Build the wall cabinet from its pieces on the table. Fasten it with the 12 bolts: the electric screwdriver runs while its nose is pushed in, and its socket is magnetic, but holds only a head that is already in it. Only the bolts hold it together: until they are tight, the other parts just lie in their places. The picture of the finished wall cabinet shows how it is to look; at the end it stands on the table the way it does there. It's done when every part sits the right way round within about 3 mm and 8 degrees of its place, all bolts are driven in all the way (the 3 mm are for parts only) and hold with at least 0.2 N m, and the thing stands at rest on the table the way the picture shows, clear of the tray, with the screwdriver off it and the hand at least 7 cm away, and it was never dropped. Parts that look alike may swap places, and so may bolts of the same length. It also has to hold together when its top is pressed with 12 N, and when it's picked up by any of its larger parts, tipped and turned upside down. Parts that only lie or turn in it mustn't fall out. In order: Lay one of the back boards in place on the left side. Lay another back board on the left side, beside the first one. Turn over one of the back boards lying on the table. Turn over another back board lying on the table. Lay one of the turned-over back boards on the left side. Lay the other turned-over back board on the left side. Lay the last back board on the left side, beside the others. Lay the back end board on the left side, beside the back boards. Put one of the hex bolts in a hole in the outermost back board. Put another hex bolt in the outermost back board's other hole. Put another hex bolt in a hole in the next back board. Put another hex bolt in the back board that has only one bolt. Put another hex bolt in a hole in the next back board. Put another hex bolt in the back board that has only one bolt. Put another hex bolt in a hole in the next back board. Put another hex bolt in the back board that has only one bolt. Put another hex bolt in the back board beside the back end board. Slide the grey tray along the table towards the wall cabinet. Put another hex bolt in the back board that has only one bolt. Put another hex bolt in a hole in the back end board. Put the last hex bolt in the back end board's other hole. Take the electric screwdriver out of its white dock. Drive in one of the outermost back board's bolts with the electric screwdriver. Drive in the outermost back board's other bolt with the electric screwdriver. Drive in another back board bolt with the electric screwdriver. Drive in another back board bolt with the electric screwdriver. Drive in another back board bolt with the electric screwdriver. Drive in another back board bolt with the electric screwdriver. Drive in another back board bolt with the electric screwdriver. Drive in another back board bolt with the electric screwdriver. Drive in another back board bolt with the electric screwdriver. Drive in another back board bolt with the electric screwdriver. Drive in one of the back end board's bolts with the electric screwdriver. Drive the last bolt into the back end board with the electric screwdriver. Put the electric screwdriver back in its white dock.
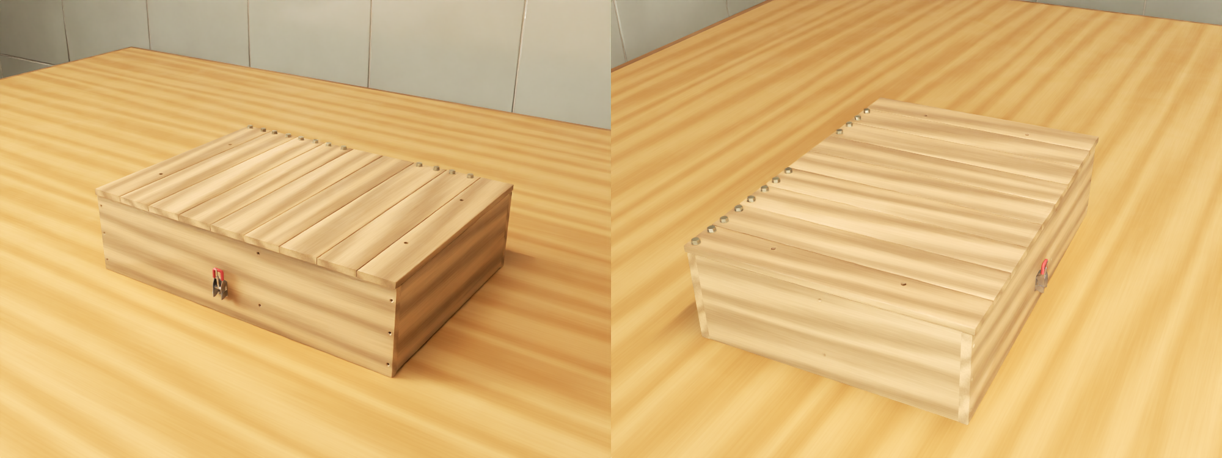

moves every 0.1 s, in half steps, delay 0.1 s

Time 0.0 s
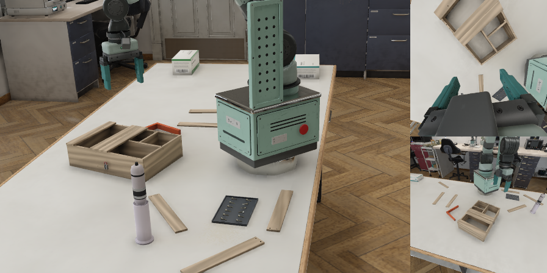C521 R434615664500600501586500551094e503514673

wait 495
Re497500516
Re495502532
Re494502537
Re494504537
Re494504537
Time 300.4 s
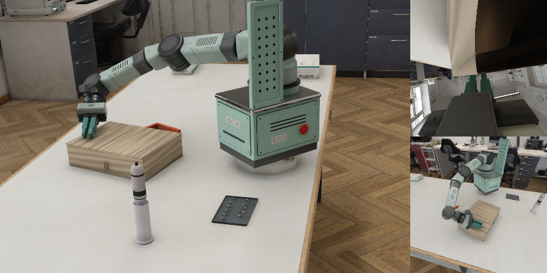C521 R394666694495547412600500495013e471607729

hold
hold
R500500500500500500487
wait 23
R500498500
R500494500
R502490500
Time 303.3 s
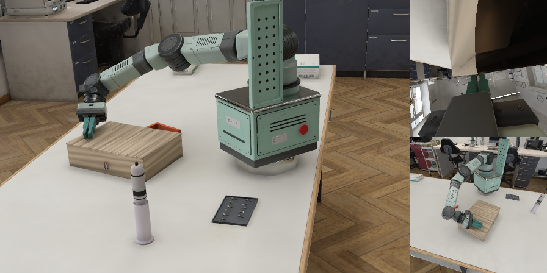C521 R394665694495547412600500495006e471607729

R502486500502500500500
R498482498512500500500
R493480493525498498500
R490482488541496499500
R488486486553496499500
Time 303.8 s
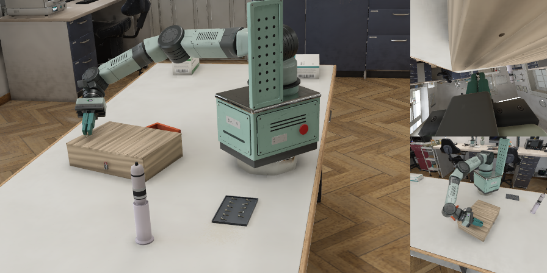C521 R394662693496554416600500495006e471599731

R486488484565494499500
R487492482569494499500
R485492479571494500500
R485494483571494502500
R483496481571494502500
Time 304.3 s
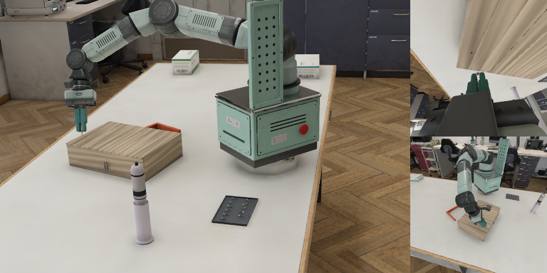C521 R390659689500591458600501501006e465573715

R483496479573494502500e478464375
R485500483568496503500
R486504488560496504500
R491510492544496503500
R495514493528498503500
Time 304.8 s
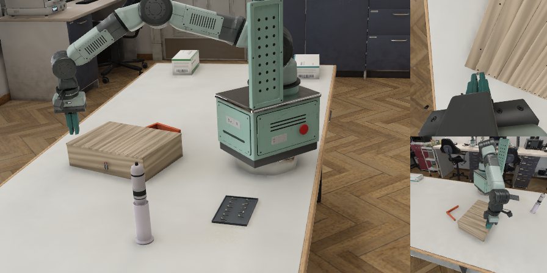C521 R386658685498598518600501506006e460565685

R498512498514500500500
R500508498
R500506500
hold
hold
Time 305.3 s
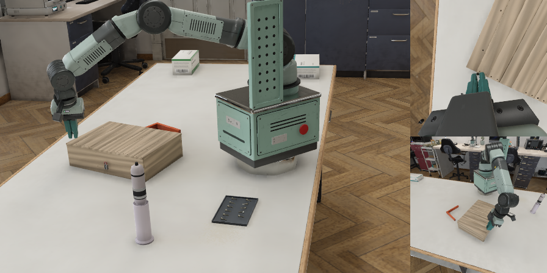C521 R385661684497595531600501507006e459568677

hold
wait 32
R500504498
R502510498502500502500
R503516496
R500518498
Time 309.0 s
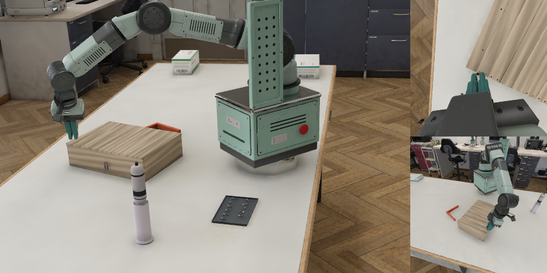C521 R385662684496595531600502507006e459568677

R502520498500500502500
R502514498
hold
hold
hold
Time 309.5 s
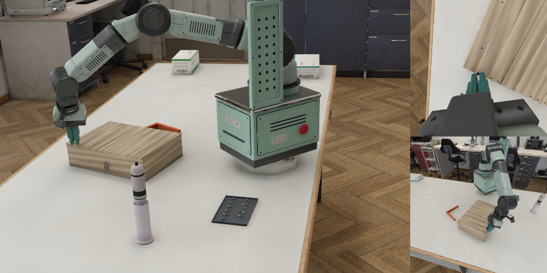C521 R386666683495595531600503507006e459569677

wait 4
R500502500502500500500
R500504500502500502500
R500506498
R500506498
R502508498
R502506500
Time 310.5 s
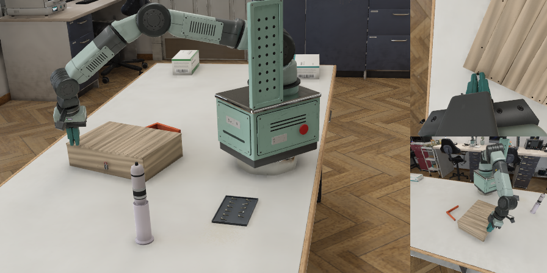C521 R386666683494594532600504507006e459570676

R500510500
hold
R502500500500500500500
hold
hold
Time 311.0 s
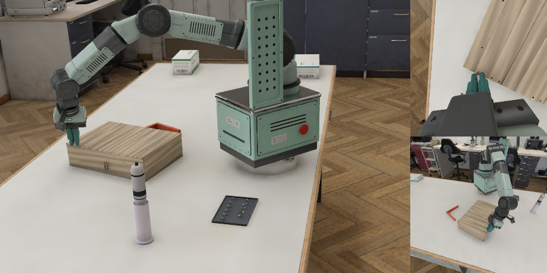C521 R386667683494594533600504507006e459570676

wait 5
R500498500
R500496500
R500494500
hold
hold
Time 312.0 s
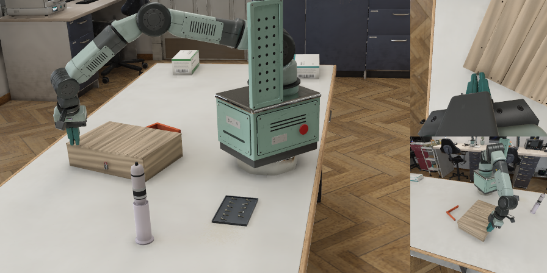C521 R386666683494594533600504507006e459569676

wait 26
R500502500
R500504500
R498506500
R498506500
R500506500
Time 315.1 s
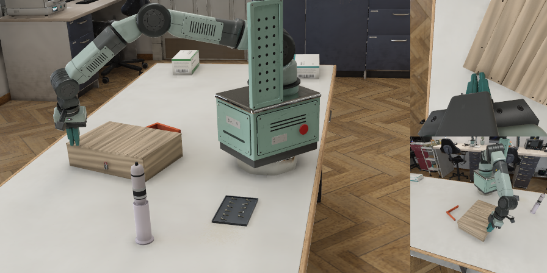C521 R386667683494594533600504507006e459569676

R500508500
hold
R500500500
hold
hold
hold
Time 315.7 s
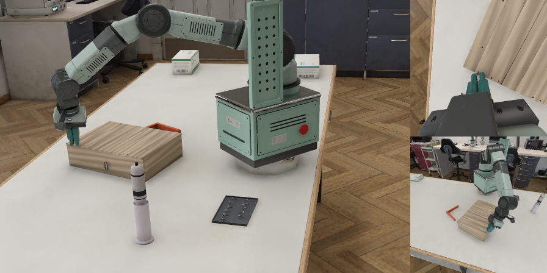C521 R386667683494594533600504507006e459570676

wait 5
R500498500
R500496498
hold
R500498500
hold
hold
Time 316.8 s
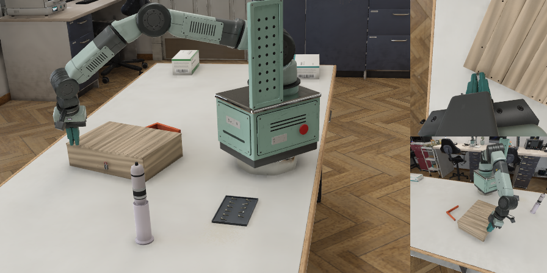C521 R386666683494594533600504507006e459569675

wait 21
R500500500498500498500
hold
R500504502
R498506500
R500506500
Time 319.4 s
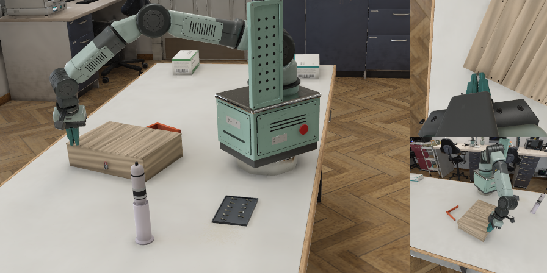C521 R386667683495595532600503507006e459570676

R500506500
R502508500
R502510500
R500500500500500500500
hold
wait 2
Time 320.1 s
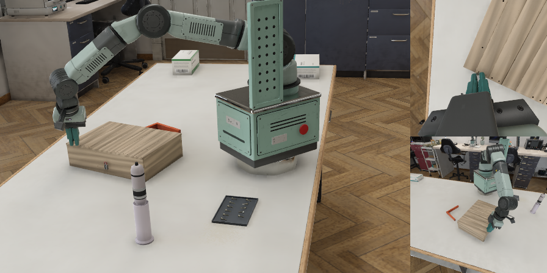C521 R385666683495594532600503507006e459570676

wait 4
R502500500
R502502500
hold
R500504500
hold
hold
hold
R500504502
hold
R502504500
hold
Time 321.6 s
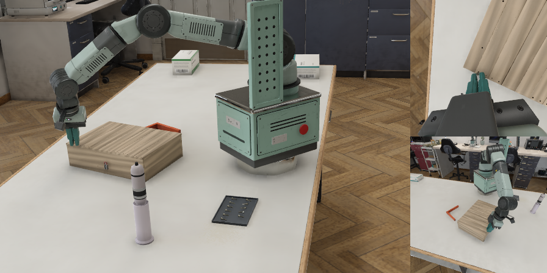C521 R386667683495594532600503507006e459570676

R504504499
R503504496
R501504496498500498500
R498504498
R497504495
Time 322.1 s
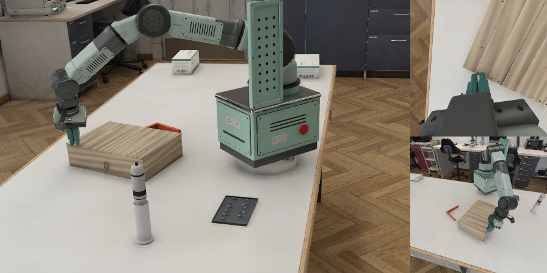C521 R386667683495594533600503507006e459570675

hold
R498502498
R498504500
hold
R500502500
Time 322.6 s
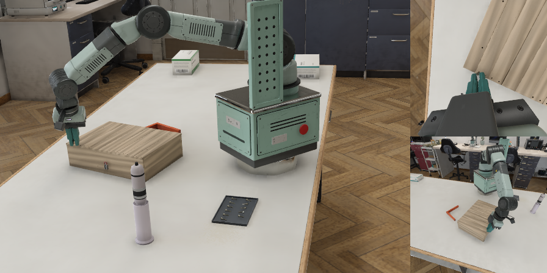C521 R385667683495594533600502507006e458571676

R502502500
R504504503
hold
R506504503
R506502501
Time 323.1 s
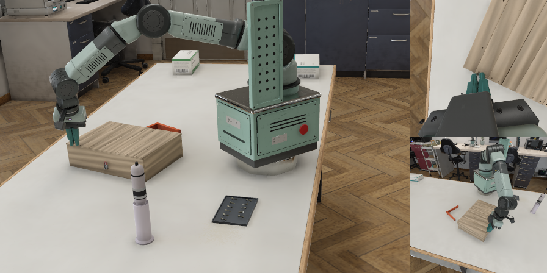C521 R386667683495595532600503507006e459570676

R500500500
hold
R498502500500500500500
R500504500
R500504500
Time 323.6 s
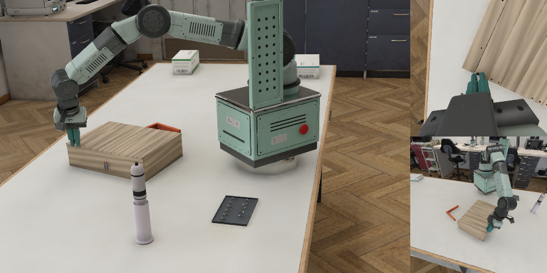C521 R386667683495595532600503507006e458570676

R500504500
R500504500
R500504500
R500504500
hold
R500506500
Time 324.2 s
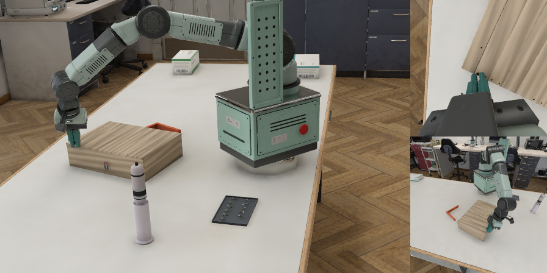C521 R386668683495595532600503507006e458571676

hold
hold
R500504500
hold
R502504500500500500500
R500500500
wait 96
R500500500
R500498500
hold
R500498500
R500498500500500500514
R498498500500500500504
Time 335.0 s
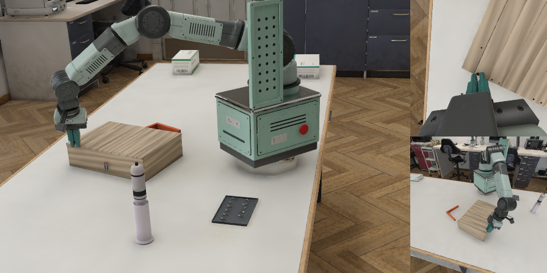C521 R386668683495595532600503507006e458571676

R498498500
R500496500
R500494500
R500490500
R502480498
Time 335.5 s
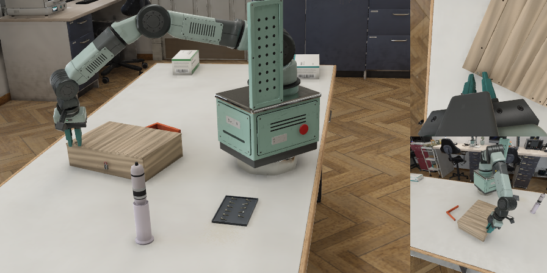C521 R386667683495595532600503507011e458570676

R505470497498498500500
R516466488494496499518
R532470477490492498500
R551476462484486497500
R569488449478482496500
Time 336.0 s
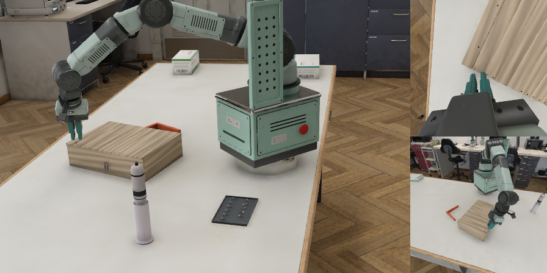C521 R389660681494596528599503510018e461562677

R583498441475480494500
R590502434473478493500
R592506436473478492500
R594508434473476490500e522470538
R594508434473476490500
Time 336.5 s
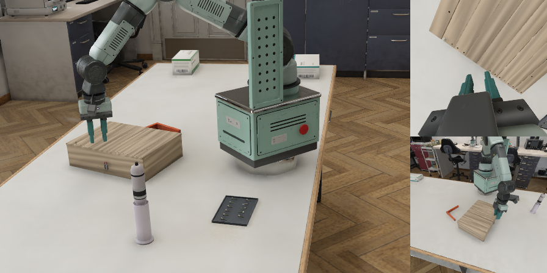C521 R411659665496600506596502528028e470545683

R592504436473476490500
R588502435474478488500
R581504440476478486500
R583506439476478484500
R586506435476478484500e492520533
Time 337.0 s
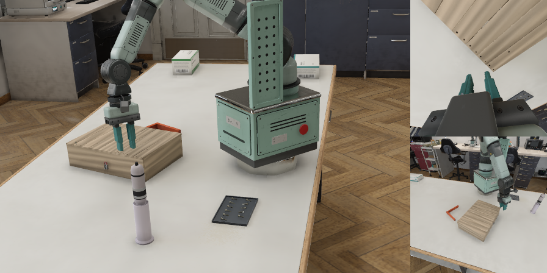C521 R435661648507598483588502548028e473542692

R588506431476478484500
R585510437478478484500
R587512437479476482500
R586510435479476480500
R586508433479476478500e470558509
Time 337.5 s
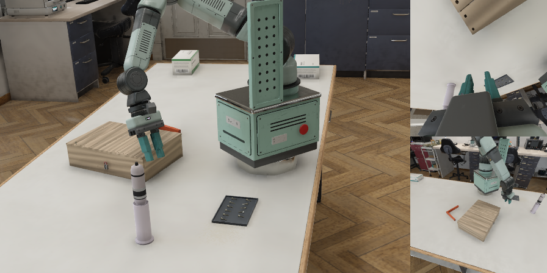C521 R457663631526591467576501565028e470548697

R588510435479478478500
R590510436481478479500
R590508436481476479500
R586508435484476477500
R581508436486478475500e471578467
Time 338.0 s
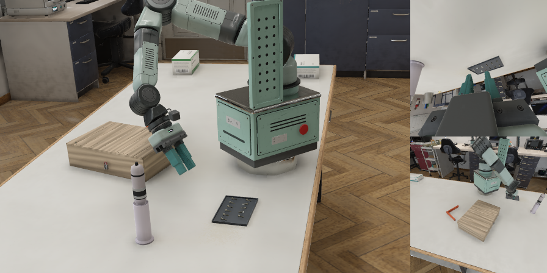C521 R481665614551577460561501579028e462564695

R584510435486476475500
R586508435486478475500
R583510437486478475500
R572514443489480478500
R559524451491482480500
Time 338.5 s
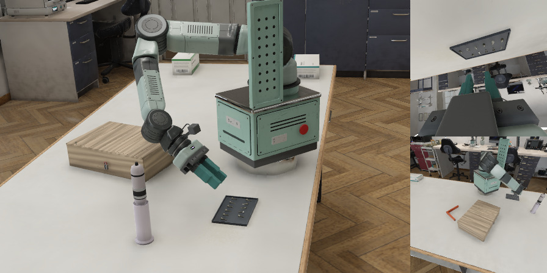C521 R501667598572560464545500589028e456585682

R542536464494488487500e501576458
R528542478497494491500
R514546490499496496500
R504538499
R500526502
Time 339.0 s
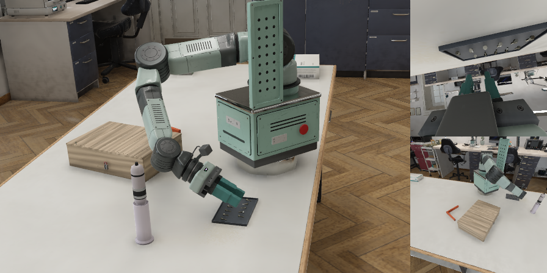C521 R514677588583547471533500594028e456602671

R498514502
hold
hold
R500500500
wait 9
R500500500500500500485
R500502500
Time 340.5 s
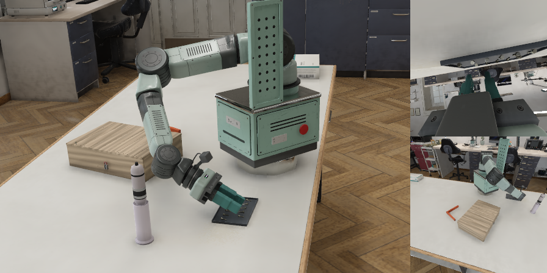C521 R514680588583547471533500594028e456605671

R500506500
R502510498
R502514500
R502516500
R500516500
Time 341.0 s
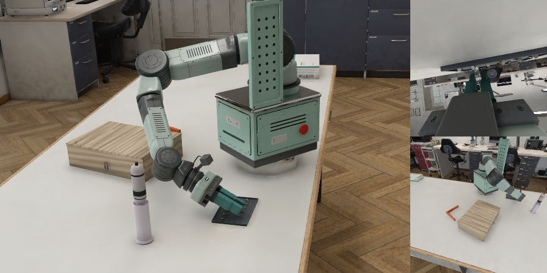C521 R514683588583547471533500594013e456606670

R500512500
R500510500
hold
hold
hold
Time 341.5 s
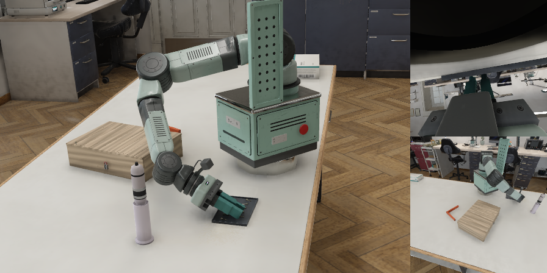C521 R514685588583547471533500594013e457609670

hold
hold
hold
hold
R500500500500500500487
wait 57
R500498500
R500494502
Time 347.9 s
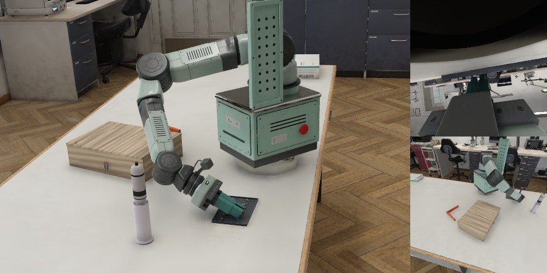C521 R514685588583547471533500594006e457608670

R500486500
R500480500
R497470504500502502500
R490462509502504502500
R472460520503506507500
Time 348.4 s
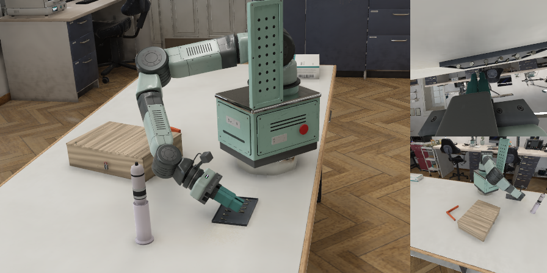C521 R513680589582548470534501594006e456604671

R454462533506510513500
R440470547509516518500e498424561
R431480560511520522500
R422482566512522524500
R416482565514522525500
